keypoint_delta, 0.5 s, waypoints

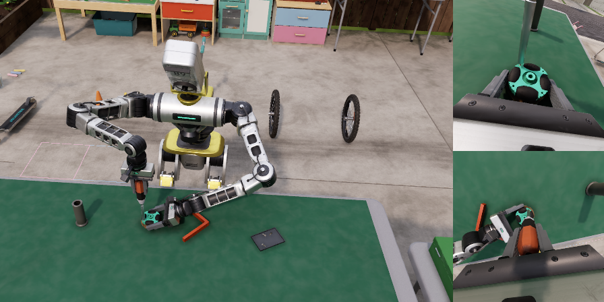R -269 1088 1117, 0 100 0, -100 0 9, 31. L -244 1272 1141, -90 44 -3, -3 0 100, 78. Base. Camera 1286, 3 62 78, 100 -5 0

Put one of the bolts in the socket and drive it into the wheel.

R500503501469500502530500497 L500500500500500490500500510
